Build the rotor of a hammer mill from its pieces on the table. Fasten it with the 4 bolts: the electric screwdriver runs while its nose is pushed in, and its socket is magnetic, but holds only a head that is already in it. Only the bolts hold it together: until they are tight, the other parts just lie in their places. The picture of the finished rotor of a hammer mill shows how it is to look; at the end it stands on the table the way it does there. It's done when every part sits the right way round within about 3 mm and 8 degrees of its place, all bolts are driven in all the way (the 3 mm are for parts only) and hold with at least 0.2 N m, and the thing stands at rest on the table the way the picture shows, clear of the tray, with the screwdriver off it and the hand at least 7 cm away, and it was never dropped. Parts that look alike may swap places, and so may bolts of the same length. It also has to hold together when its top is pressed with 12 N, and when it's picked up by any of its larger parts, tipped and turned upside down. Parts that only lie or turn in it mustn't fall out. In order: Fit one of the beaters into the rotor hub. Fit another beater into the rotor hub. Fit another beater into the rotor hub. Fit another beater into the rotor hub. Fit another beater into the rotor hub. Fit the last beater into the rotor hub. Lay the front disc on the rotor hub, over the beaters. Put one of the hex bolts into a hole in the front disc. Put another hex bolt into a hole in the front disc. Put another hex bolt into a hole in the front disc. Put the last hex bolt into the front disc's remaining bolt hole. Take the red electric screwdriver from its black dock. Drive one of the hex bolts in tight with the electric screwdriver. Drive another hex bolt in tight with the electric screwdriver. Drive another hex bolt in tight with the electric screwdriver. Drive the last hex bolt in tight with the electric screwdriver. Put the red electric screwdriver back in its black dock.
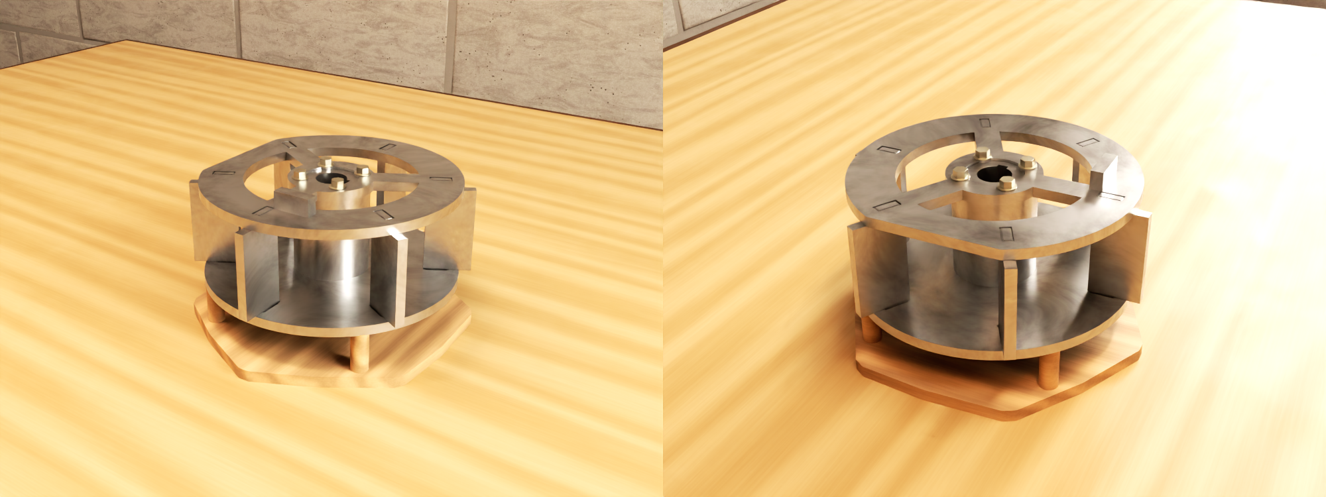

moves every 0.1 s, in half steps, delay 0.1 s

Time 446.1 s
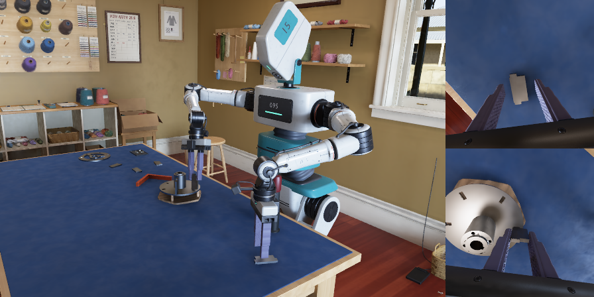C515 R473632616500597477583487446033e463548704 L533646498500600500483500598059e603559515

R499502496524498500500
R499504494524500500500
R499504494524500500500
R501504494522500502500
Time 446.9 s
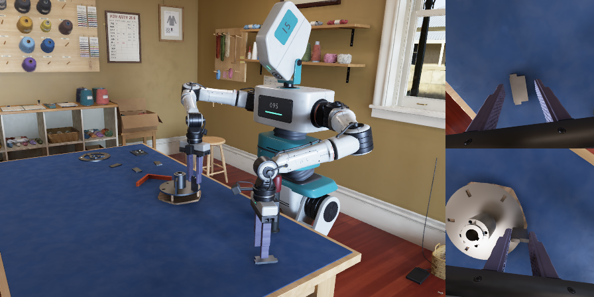C515 R473633613501600500583500445033e462546685 L533646499500600500483500598059e603559515

hold
hold
hold
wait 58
L500504500
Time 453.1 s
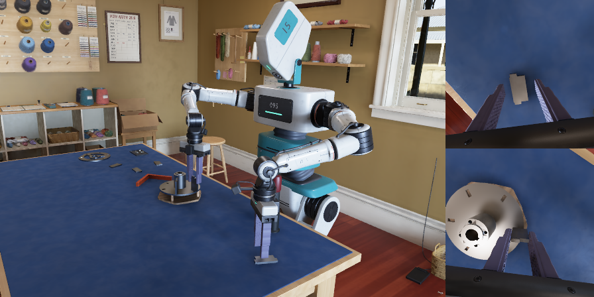C515 R473633613500600501583500445033e462546685 L533646498500600500483500598059e603559515

L500512498
L501522496500498500500
L501532496
L500532498
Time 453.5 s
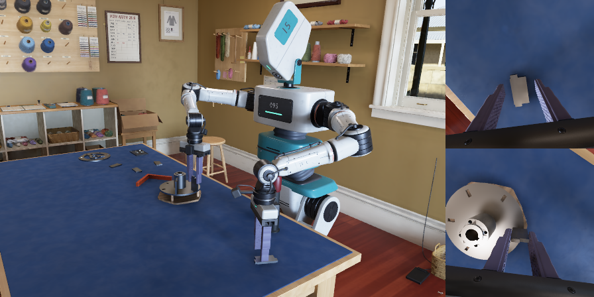C515 R473633613500600501583500445033e462546685 L533651498500600500482500598059e602561515

L500522498
L502510500
L500504500
hold
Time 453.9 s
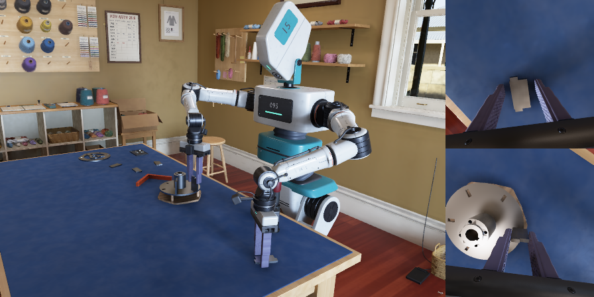C515 R473633613500600501583500445033e462546685 L533654498500600500482500598059e602563516

hold
R500504500500500500526 L500500500500500500460
L500500500500500500460
L500500500500500500460
L500500500500500500460
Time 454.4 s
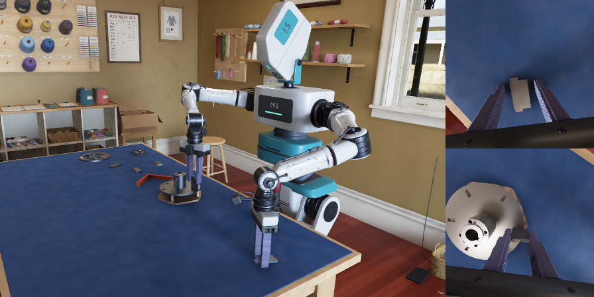C515 R473633613500600501583500445033e462546685 L533654498500600500482500598035e602563516

L500500500500500500490
L500500500500500500490
L500500500500500500490
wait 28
R500494500 L500494500
